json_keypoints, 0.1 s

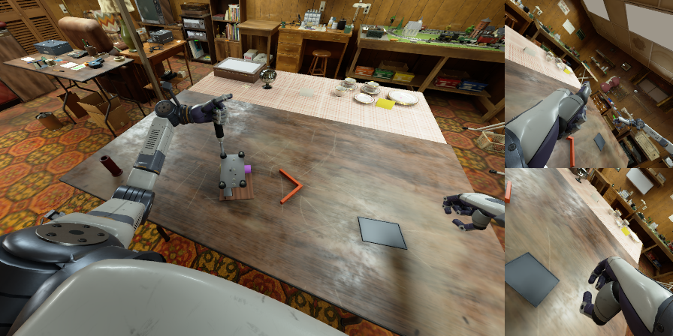R 560 -442 153, 0 0 -100, 94 34 0, 7, tips 17 31 106, 18 63 108, 7 44 74, -10 40 66, -21 39 60. L 563 287 322, -26 -96 -7, -96 26 -5, 0, tips 54 -100 78, 23 -37 60, 5 -31 62, -12 -28 58, -28 -41 73. Base. Head 22 49. Camera 121 28 656, 60 24 -76, 37 -93 0
{"right": {"points": [560.0, -442.5, 272.9, 547.0, -446.8, 152.9, 572.6, -437.4, 152.9], "thumb": [17.2, 30.8, 106.3], "index": [18.0, 62.8, 107.8], "middle": [6.6, 43.5, 74.5], "ring": [-10.1, 40.3, 65.9], "little": [-21.0, 38.7, 60.0]}, "left": {"points": [593.9, 402.4, 330.2, 553.2, 289.4, 321.7, 572.5, 284.2, 322.7], "thumb": [54.0, -99.5, 77.7], "index": [22.8, -36.9, 60.4], "middle": [5.5, -30.5, 61.7], "ring": [-11.5, -28.2, 57.8], "little": [-28.0, -40.6, 72.7]}, "base": [0.0, 0.0, 0.000], "head": [0.384, 0.862]}

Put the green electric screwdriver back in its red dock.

{"right": {"points": [561.0, -441.9, 272.6, 547.7, -446.3, 152.7, 573.6, -436.8, 152.6], "thumb": [17.6, 30.4, 106.5], "index": [18.2, 62.1, 106.9], "middle": [6.6, 43.6, 74.6], "ring": [-10.2, 40.3, 65.4], "little": [-21.2, 39.2, 59.7]}, "left": {"points": [595.2, 402.9, 324.2, 554.4, 289.8, 317.3, 573.7, 284.6, 318.1], "index": [22.0, -38.7, 59.1], "middle": [5.4, -35.9, 56.1], "ring": [-11.1, -32.6, 53.8], "little": [-28.2, -40.5, 70.9]}, "base": [0.0, -0.1, 0.000], "head": [0.382, 0.862]}
